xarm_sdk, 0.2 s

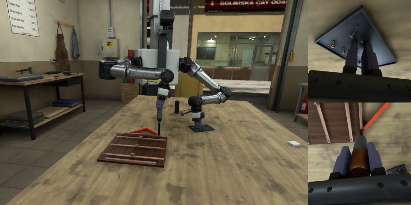R 467 -121 967, -6 -20 -98, -96 28 0, 30. L 386 192 780, 15 16 -98, -73 68 0, 12. Base. Camera 1402 -413 1235, -93 26 -25, 26 96 2
right.set_servo_cartesian([467.3, -120.7, 967.3, 179.9, -11.8, -106.2])
right.set_gripper_position(270)
left.set_servo_cartesian([385.5, 192.0, 780.0, 179.8, 12.5, -132.9])
left.set_gripper_position(104)
base.move(0.0, 0.0, 0.0)

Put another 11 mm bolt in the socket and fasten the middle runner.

right.set_servo_cartesian([466.7, -120.7, 963.7, 179.9, -11.7, -106.3])
right.set_gripper_position(2)
left.set_servo_cartesian([385.1, 192.9, 778.0, 179.8, 12.5, -132.9])
base.move(0.0, 0.1, 0.0)
